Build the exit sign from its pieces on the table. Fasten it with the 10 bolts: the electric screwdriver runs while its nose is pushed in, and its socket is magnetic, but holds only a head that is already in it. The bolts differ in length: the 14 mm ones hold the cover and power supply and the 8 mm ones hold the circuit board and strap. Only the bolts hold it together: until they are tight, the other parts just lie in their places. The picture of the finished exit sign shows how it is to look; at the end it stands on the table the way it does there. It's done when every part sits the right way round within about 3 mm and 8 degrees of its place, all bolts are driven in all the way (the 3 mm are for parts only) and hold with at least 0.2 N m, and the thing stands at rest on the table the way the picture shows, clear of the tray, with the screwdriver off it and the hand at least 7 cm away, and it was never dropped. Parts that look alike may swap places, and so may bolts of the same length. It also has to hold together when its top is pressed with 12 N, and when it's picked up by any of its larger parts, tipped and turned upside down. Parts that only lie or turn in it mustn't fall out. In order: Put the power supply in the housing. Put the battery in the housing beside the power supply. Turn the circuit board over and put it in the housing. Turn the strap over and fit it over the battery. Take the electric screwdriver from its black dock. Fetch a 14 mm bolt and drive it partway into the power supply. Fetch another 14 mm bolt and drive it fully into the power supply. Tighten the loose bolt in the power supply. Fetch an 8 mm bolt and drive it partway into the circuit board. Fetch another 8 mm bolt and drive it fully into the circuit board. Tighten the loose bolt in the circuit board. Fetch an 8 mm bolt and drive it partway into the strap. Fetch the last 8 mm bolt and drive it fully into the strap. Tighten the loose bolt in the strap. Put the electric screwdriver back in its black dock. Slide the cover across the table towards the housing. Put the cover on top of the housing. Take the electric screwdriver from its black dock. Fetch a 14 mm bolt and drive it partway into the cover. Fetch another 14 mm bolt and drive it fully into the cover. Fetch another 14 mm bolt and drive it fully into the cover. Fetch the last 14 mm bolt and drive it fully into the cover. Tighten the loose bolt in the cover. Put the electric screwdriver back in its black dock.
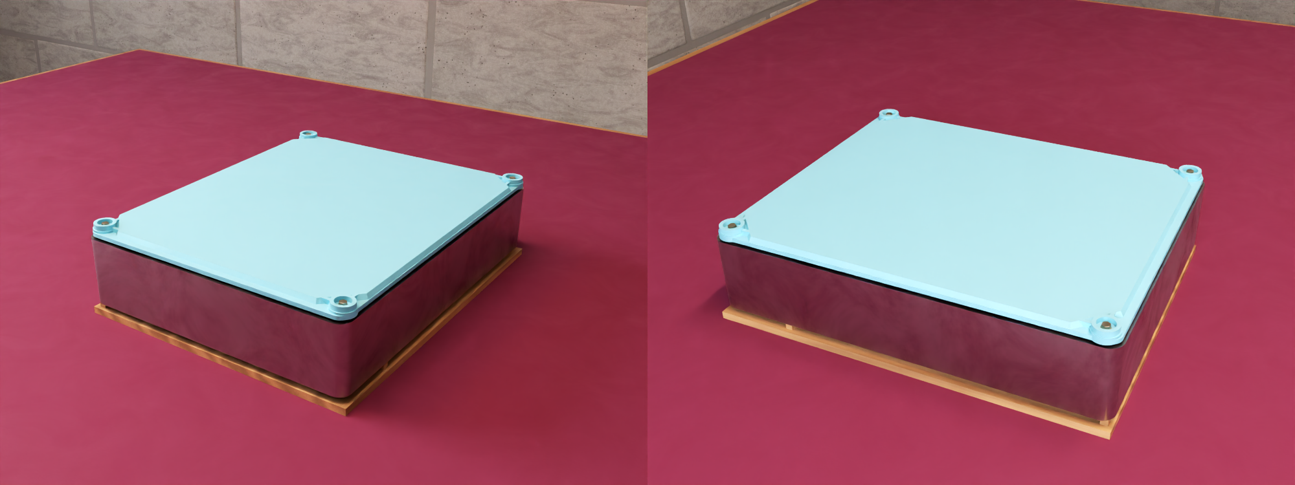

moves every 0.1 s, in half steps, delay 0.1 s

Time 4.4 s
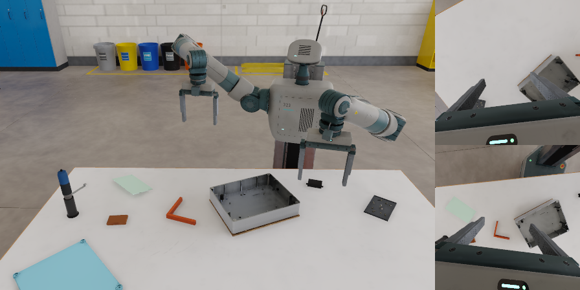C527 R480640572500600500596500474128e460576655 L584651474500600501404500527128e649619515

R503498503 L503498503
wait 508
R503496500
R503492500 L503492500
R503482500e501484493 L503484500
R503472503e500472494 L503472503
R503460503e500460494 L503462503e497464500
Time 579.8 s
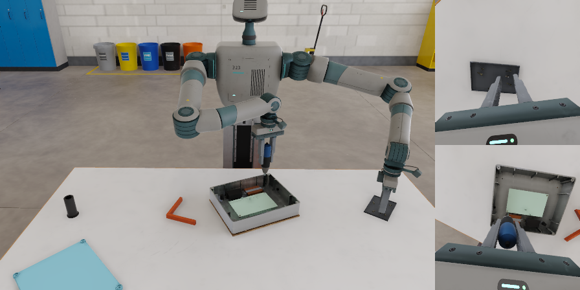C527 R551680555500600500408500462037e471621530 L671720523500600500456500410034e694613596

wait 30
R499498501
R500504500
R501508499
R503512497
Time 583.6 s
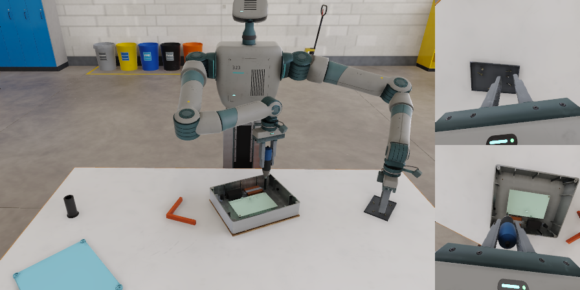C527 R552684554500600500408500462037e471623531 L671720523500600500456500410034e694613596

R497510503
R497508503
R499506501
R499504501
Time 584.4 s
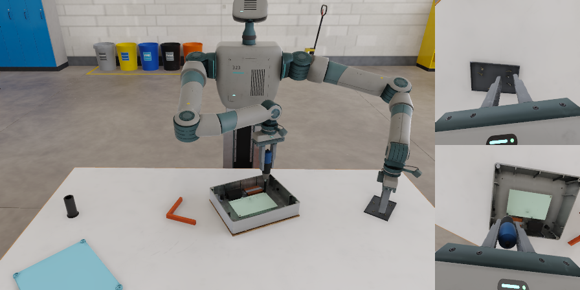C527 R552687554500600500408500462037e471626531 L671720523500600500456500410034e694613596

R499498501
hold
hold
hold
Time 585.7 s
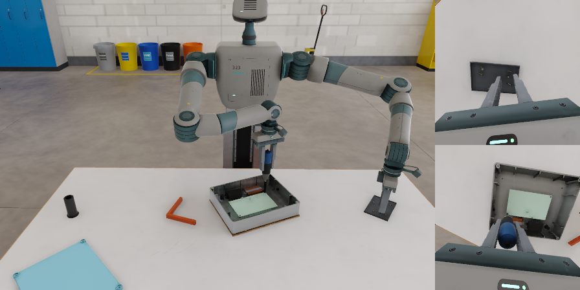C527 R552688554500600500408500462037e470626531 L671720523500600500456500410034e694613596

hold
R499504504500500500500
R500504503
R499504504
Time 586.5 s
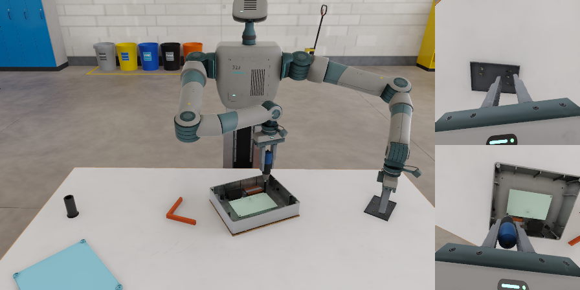C527 R552688554500600500408500462037e471626532 L671720523500600500456500410034e694613596

R497504500
hold
R500504500
hold
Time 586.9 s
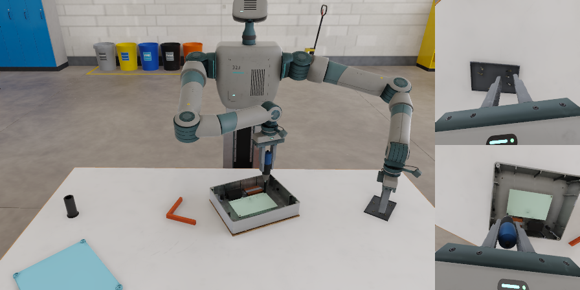C527 R552689554500600500408500462037e471626532 L671720523500600500456500410034e694613596

R500504503
hold
R497506503
hold
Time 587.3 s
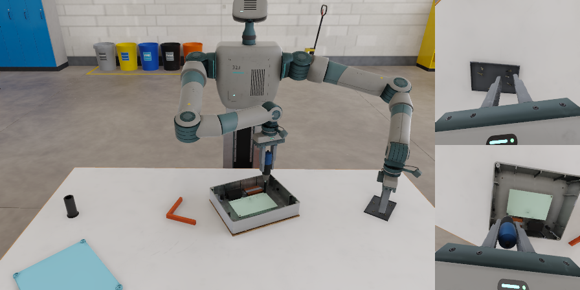C527 R552689554500600500408500462037e471626532 L671720523500600500456500410034e694613596

hold
hold
hold
hold
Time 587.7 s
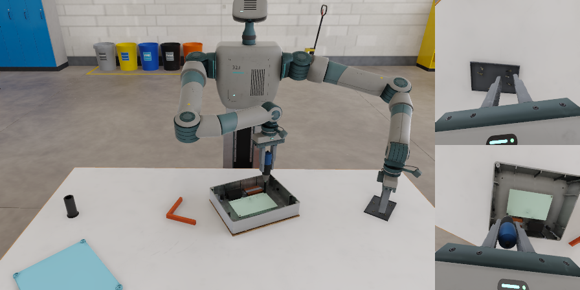C527 R552689554500600500408500462037e471627532 L671720523500600500456500410034e694613596

hold
R499506501
hold
hold
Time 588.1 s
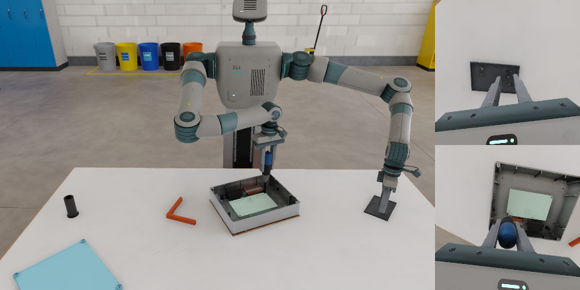C527 R552689554500600500408500461037e471627532 L671720523500600500456500410034e694613596

hold
R497504503
hold
Re499540516
hold
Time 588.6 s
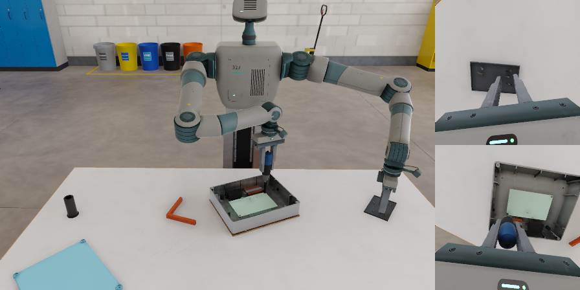C527 R552689554500600500408500462037e471627532 L671720523500600500456500410034e694613596

hold
hold
hold
hold
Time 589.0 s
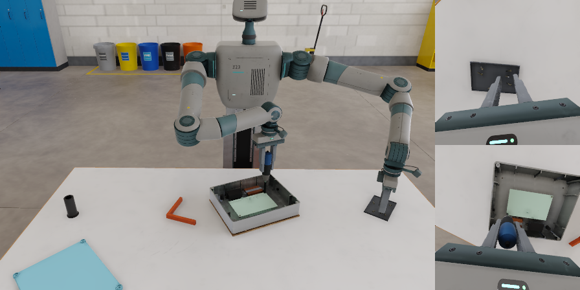C527 R552689554500600500408500462037e471631534 L671720523500600500456500410034e694613596

hold
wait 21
R499502501
R499498501
R499494501
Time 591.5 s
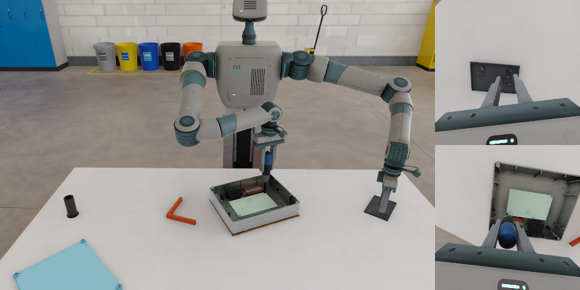C527 R552689554500600500408500462037e471631534 L671720523500600500456500410034e694613596

R499492501
R499490501
R499490501
R499486501
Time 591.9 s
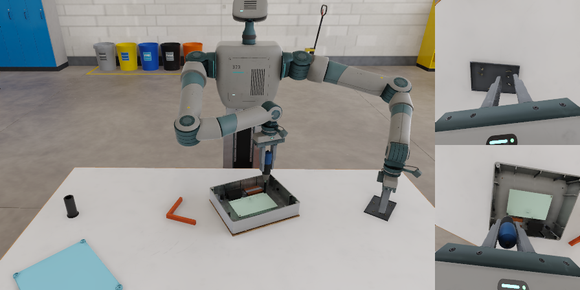C527 R552688554500600500408500462037e471631533 L671720523500600500456500410034e694613596

R499482501e501478493
R499480501e503466489
R497482503e501460487
R497480503
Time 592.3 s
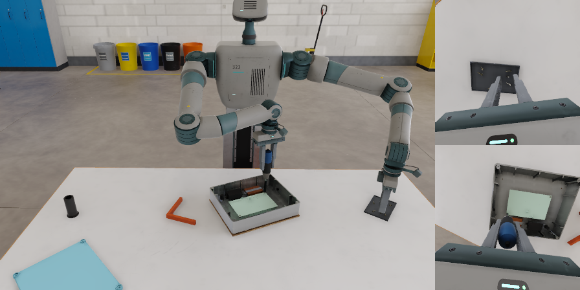C527 R552687554500600500407500462037e471628532 L671719523500600500456500410034e694613596

R499476504
R496474507
R497474509
R496476507
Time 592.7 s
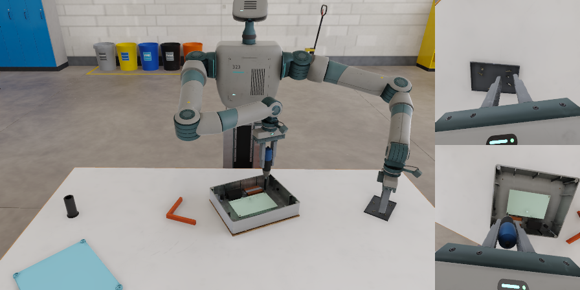C527 R552683554500600500408500462037e471624531 L671720523500600500456500410034e694613596

R496480507
R497486506
hold
R497494503
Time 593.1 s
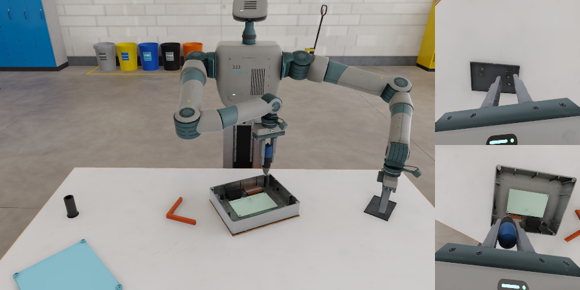C527 R552680555500600500408500462037e471622531 L671720523500600500456500410034e694613596

hold
hold
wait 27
L499500501500500500497
L499504501
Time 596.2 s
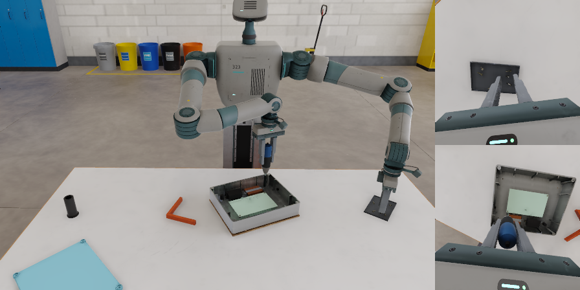C527 R552680555500600500408500462037e471622531 L671720523500600500456500410033e694613596

L499508501500500500497
L497510500
L497510500500500500497
L497510500
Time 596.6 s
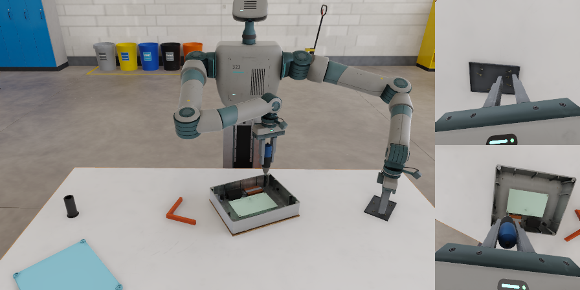C527 R552680555500600500408500462037e471622531 L671721523500600500456500410025e694613595

L499510501500500500497
L499508501
L499506501500500500497
L499504501
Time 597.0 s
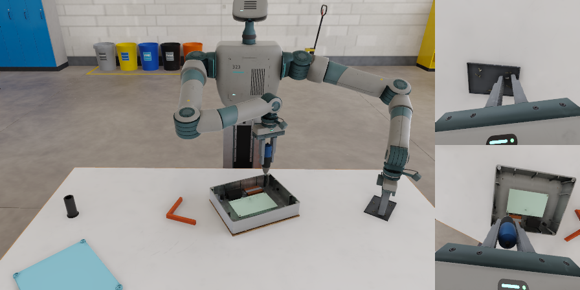C527 R552680555500600500408500462037e471622531 L671723523500600501456500410019e693614594

L499504501500500500497
hold
L499502501
L500502503
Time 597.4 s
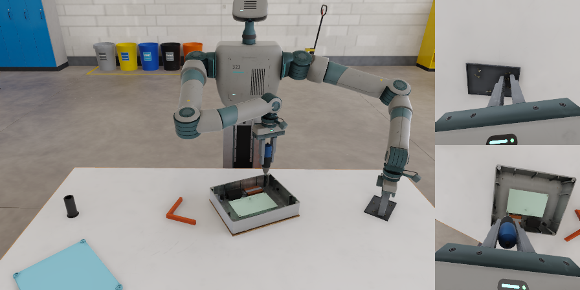C527 R552680555500600500408500462037e471622531 L671725523500600501456500410016e693615594

hold
L500500503
L499502501
hold
L499498501
hold
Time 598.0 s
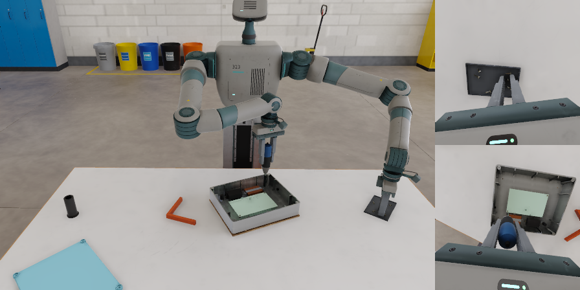C527 R552680555500600500408500462037e471622531 L671725523500600501456500410016e693615594

hold
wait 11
L499498501500500500497
hold
L497498503500500500497
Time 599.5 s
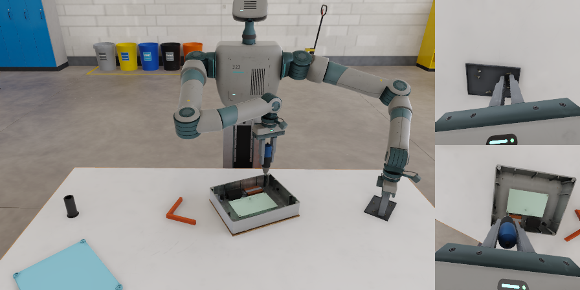C527 R552680555500600500408500462037e471622531 L671725522500600501456500410013e693615594

hold
L499498504500500500497
hold
L500496506
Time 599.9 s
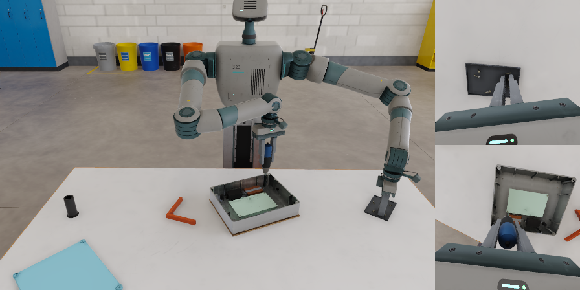C527 R552680555500600500408500462037e471622531 L671725523499600501456500410010e693615594

L506492517
L512488531
L513488535
L510492532
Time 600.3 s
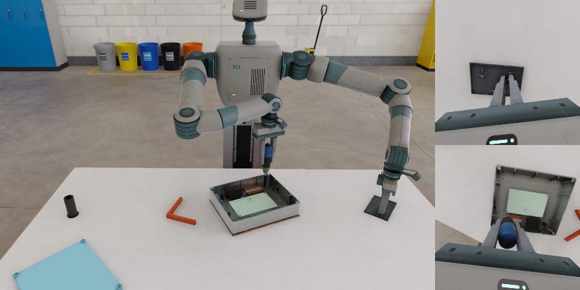C527 R552680555500600500408500462037e471622531 L672724526499600501456501410010e694614596

L507498521
L503500511
hold
hold
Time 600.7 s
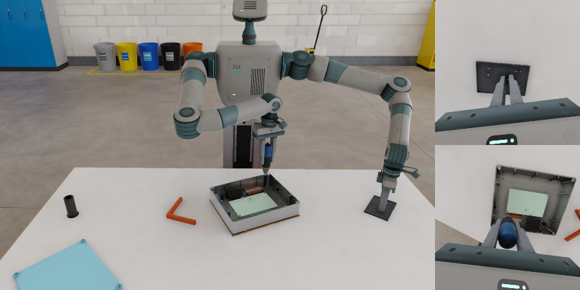C527 R552680555500600500408500462037e471622531 L674724529499600501456500410010e695613599

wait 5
L499498501
hold
L497500503
hold
L497500503
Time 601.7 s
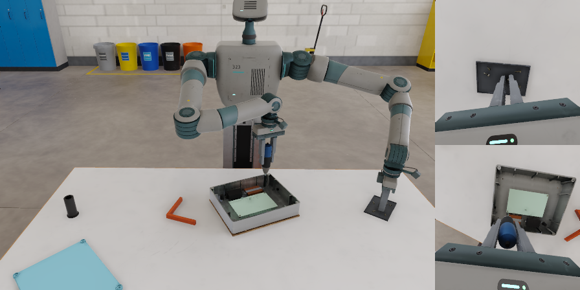C527 R552680555500600500408500462037e471622531 L674724529499600501456500410010e695613599

L497500503
L499502504
hold
L497502503
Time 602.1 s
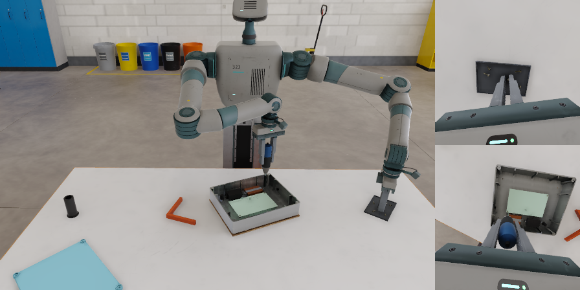C527 R552680555500600500408500462037e471622531 L674725529499600501456501410010e695613599

L497502503
L499498501
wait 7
L499498501499500499507
hold
